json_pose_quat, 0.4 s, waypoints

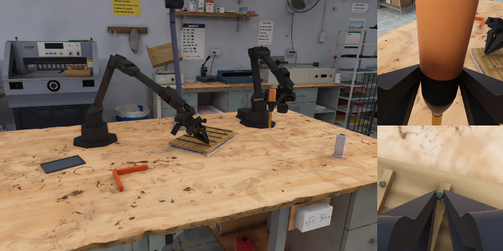R 360 -2 805, 24 53 -81, 84 -54 -10, 6. L 368 324 957, 47 -82 -31, -87 -50 -1, 30. Camera 1417 -471 1230, -90 33 -29, 34 94 1
{"right": {"position": [0.360, -0.002, 0.805], "rotation": [0.186, -0.843, -0.442, -0.242], "gripper": 0.006}, "left": {"position": [0.368, 0.324, 0.957], "rotation": [0.291, 0.698, -0.410, 0.510], "gripper": 0.030}}

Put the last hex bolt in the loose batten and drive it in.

{"right": {"position": [0.360, -0.001, 0.806], "rotation": [0.187, -0.842, -0.443, -0.244], "gripper": 0.021}, "left": {"position": [0.368, 0.323, 0.956], "rotation": [0.291, 0.698, -0.410, 0.509], "gripper": 0.020}}
